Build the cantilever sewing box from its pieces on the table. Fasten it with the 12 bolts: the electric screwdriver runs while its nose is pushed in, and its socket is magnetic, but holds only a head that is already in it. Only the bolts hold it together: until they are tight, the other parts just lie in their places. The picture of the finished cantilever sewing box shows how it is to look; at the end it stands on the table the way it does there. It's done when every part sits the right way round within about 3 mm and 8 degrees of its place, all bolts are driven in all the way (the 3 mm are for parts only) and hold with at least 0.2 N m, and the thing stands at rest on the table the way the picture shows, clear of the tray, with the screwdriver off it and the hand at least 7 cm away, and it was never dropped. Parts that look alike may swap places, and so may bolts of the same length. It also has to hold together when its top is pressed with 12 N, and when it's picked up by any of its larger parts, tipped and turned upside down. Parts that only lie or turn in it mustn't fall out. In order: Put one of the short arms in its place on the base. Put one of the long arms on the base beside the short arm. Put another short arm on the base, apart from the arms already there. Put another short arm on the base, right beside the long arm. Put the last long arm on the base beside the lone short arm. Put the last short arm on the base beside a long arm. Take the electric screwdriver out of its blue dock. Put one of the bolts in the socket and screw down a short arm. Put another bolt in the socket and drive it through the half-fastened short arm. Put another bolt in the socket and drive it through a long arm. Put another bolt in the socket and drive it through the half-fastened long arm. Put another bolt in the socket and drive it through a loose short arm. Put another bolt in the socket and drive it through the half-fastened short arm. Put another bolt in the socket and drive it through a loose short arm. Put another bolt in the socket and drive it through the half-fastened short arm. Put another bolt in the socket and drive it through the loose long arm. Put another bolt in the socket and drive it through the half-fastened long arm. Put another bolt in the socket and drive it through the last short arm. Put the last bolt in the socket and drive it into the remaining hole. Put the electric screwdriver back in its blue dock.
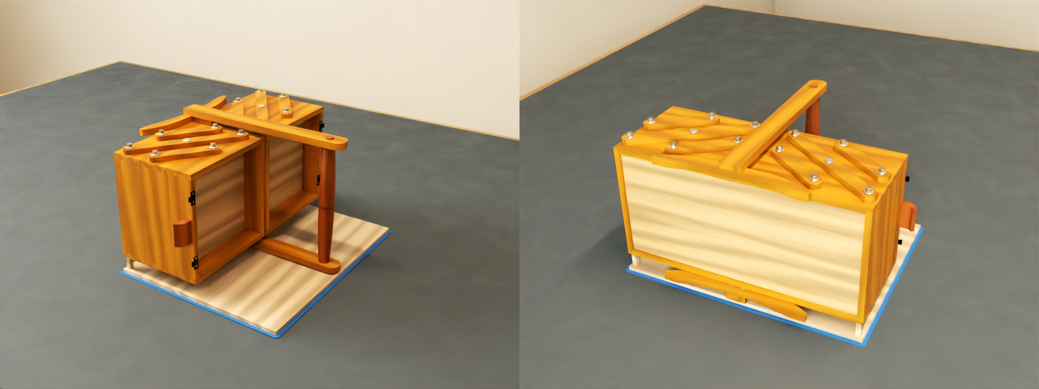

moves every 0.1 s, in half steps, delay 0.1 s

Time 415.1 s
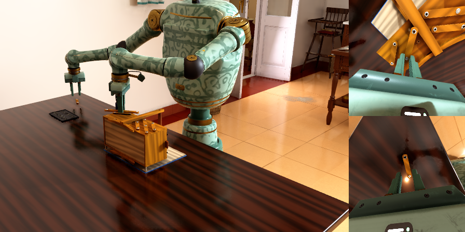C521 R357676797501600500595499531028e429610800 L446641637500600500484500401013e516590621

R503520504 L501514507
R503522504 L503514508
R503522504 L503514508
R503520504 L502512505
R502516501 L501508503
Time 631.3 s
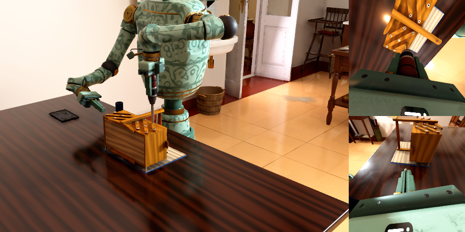C521 R417659687572536440444478420002e410634784 L477616618501600500550499587035e547555636

R542478460502508463500
R537480465502506468500 L502506501
R532484471502506474500
R523488480501504480500
R515494487500502487500 L500508500
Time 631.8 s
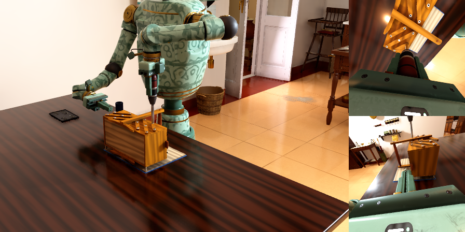C521 R426655678575516436436496423002e416635777 L477616618500600500550500587035e547555636

R508496493
hold
hold
hold
hold
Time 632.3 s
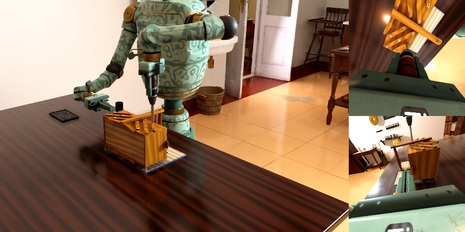C521 R428654677576513436436499423002e418635775 L477616618500600500550500587035e547555636

hold
L500508500
hold
hold
hold
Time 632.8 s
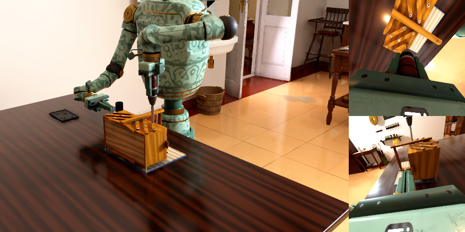C521 R428654677576513436436499423002e418635775 L477616618501600500550500587035e547555636

hold
L500508500
hold
hold
hold
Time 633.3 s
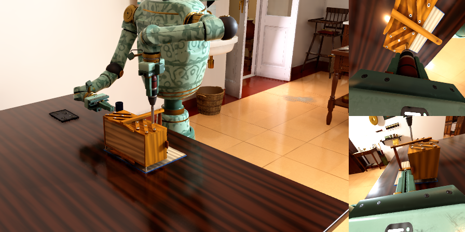C521 R428654677576513436436499423002e418635775 L477616618501600500550500587035e547555636

hold
hold
hold
hold
L500508500
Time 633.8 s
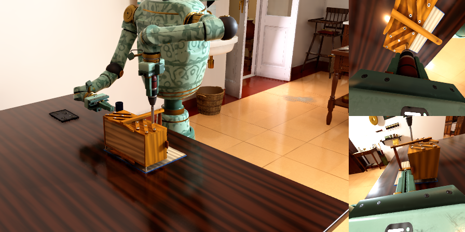C521 R428654677576513436436499423002e418635775 L477616618501600500550500587035e547555636

hold
hold
hold
hold
L501508498
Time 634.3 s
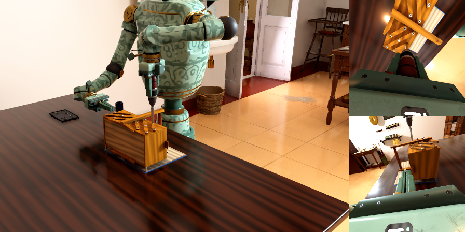C521 R428654677576513436436499423002e418635775 L477617618501600500550500587035e547555636

hold
L500504500
L500502500
L500500500
L500496500
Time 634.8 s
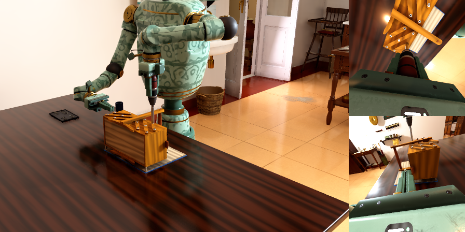C521 R428654677576513436436499423002e418635775 L477616618501600500550499587035e547555636

L500500500
L500506500
L500508500
L500510500
hold
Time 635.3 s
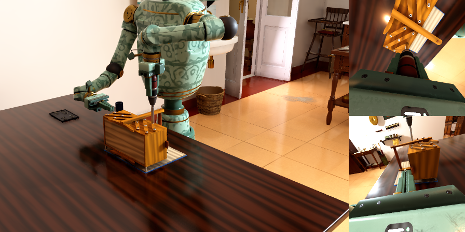C521 R428654677576513436436499423002e418635775 L477616618500600500550500587035e547555636

L500508500
hold
hold
hold
hold
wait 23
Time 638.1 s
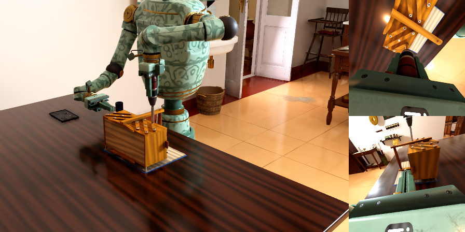C521 R428654677576513436436499423002e418635775 L477617618500600500550500587035e547555636

hold
hold
hold
hold
hold
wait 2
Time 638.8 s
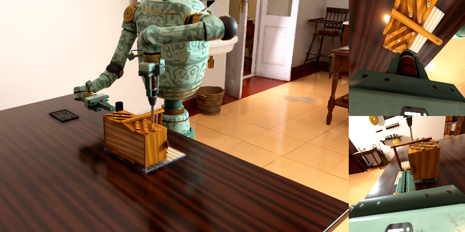C521 R428654677576513436436499423002e418635775 L477617618500600500550500587035e547555636

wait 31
L500504500
L500502500
L500496500
L500490500
L499482502
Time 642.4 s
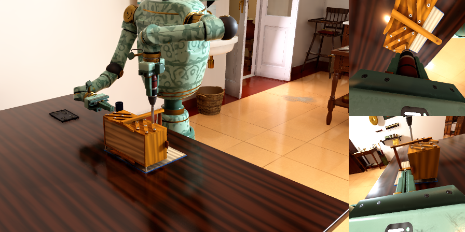C521 R428654677576513436436499423002e418635775 L477616618501600500550499587035e547555636

L496472505
L488462514e493478501
Re505500498 L478460527
L466458541e476476499
L455462556
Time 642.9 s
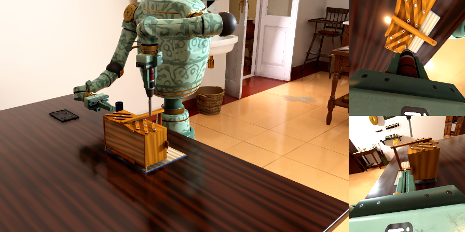C521 R428654677576513436436499423002e418634775 L474609621500600500550500587035e546552636

L445460567
L442472572
L438482572
L433490576
L434496579
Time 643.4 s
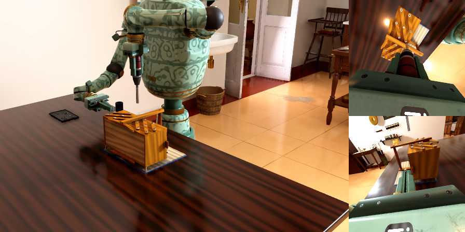C521 R428654677576513436436499423002e418635775 L459602639500600500550500587035e533547636

L436498580
L437500578
L437504578
L437512574
L441522571
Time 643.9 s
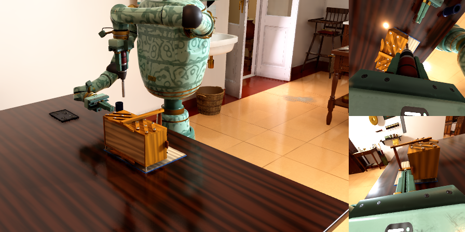C521 R428654677576513436436499423002e418635775 L442603659501600500550500587035e514546638

L445528567
L452530557
L464526542
L474520530
L487512518
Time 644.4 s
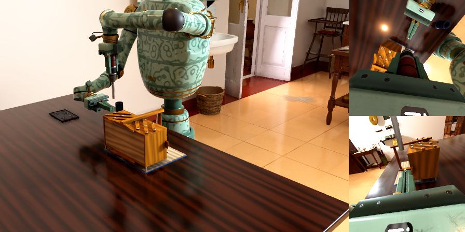C521 R428654677576513436436499423002e418635775 L430610674500600500550500587035e496549643

hold
L499498502
hold
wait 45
R502498501
R503494499
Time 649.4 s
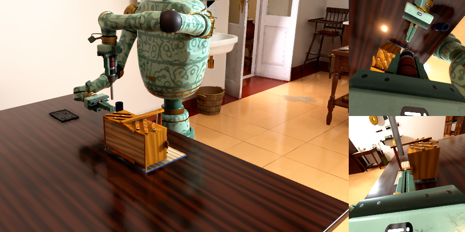C521 R428654677576513436436499423002e418635775 L428611675500600500550500587035e494551644

R503488499
R503484499
R503482499
R504480497
R504480497
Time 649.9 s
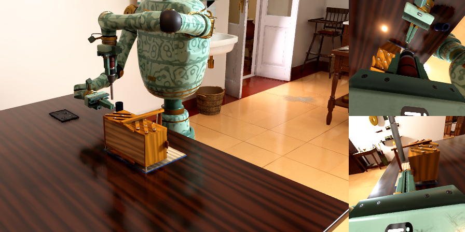C521 R428651676576513436436499423002e418635775 L428611675500600500550500587035e494551644

R503482499
R503486499
R502488501
R500490500
R500492500
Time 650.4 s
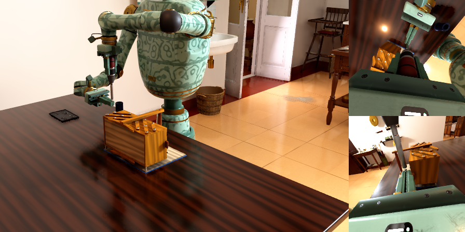C521 R429647676576513436436499423002e417635776 L428611675500600500550500587035e494551644

R502492501
R502492501
R502492501
R500492500
R500490500
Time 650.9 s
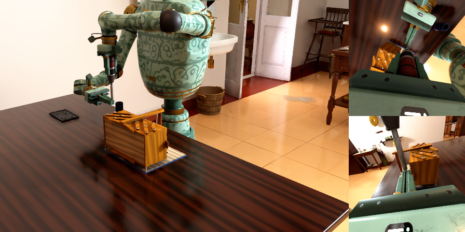C521 R429646676576513436436499423002e417635776 L428611675500600500550500587035e494551644

R502490501499500497500
R502488501
R502488501
R502488501
R502490501
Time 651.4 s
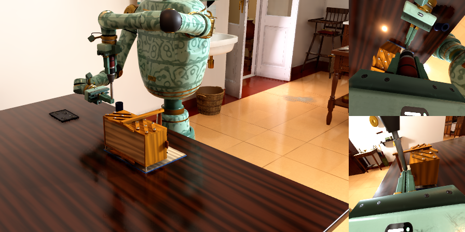C521 R429644676576513436436500424001e417634776 L428610675500600500550500587035e494550644

R500490500
hold
R502492501
R502494501
R502498501
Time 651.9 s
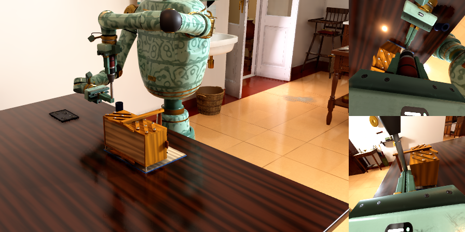C521 R429643676576513436435499424001e417634777 L428610675500600500550500587035e494550644

R502500501
R502502501
R500502500
R500502500
hold
